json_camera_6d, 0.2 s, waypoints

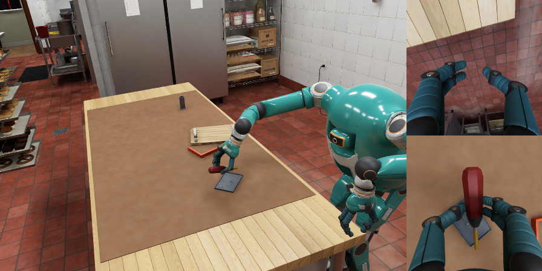R 78 153 1472, -41 82 40, -56 -57 60, 24, tips 0 -21 145, 12 20 146, -12 20 146. L 501 307 1041, 7 89 45, 100 -9 2, 29, tips 0 24 145, 12 -22 146, -12 -23 146. Base. Camera 1669, -7 -89 -45
{"right": {"position": [0.078, 0.153, 1.472], "rotation": [-0.720, -0.019, -0.693, -0.562, -0.570, 0.599], "gripper": 0.024, "thumb": [0.000, -0.021, 0.145], "index": [0.012, 0.020, 0.146], "middle": [-0.012, 0.020, 0.146]}, "left": {"position": [0.501, 0.307, 1.041], "rotation": [-0.062, -0.445, 0.894, 0.996, -0.091, 0.024], "gripper": 0.029, "thumb": [0.000, 0.024, 0.145], "index": [0.012, -0.022, 0.146], "middle": [-0.012, -0.023, 0.146]}, "base": [0.000, 0.000, 0.000]}

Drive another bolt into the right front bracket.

{"right": {"position": [0.053, 0.116, 1.499], "rotation": [-0.743, -0.193, -0.641, -0.442, -0.578, 0.686], "gripper": 0.009, "thumb": [0.000, 0.001, 0.135], "index": [0.012, 0.003, 0.140], "middle": [-0.012, 0.002, 0.140]}, "left": {"position": [0.501, 0.306, 1.041], "rotation": [-0.062, -0.446, 0.893, 0.995, -0.092, 0.024], "gripper": 0.029, "thumb": [0.000, 0.024, 0.145], "index": [0.012, -0.023, 0.146], "middle": [-0.012, -0.023, 0.146]}, "base": [0.000, 0.000, 0.000]}
